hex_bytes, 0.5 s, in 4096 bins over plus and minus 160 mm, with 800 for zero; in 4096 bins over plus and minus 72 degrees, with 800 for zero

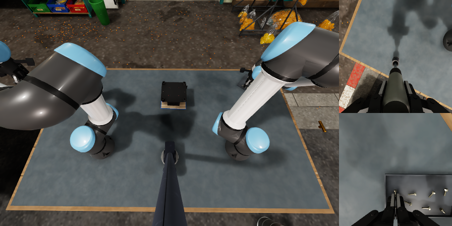R 574 814 618, 0 100 0, 65 0 76, 2. L -708 548 435, 0 100 2, 46 2 -89, 36. Camera 842, 0 90 43, 100 0 0

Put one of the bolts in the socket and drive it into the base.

8247CB6E182D8247E3FFF9BC886694800800800B06
